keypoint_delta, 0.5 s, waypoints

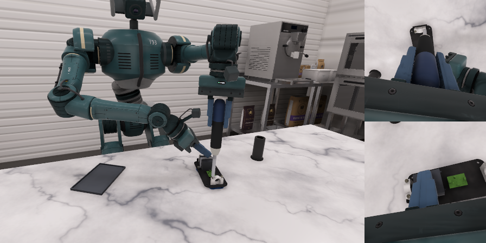R 95 313 633, 76 64 12, 15 0 -99, 0. L 102 167 524, 0 100 -2, -98 0 19, 31. Base. Camera 373, 1 31 95, 100 -4 0

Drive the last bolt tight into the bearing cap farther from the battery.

R500500500 L500505500530500494471500506 B500500500
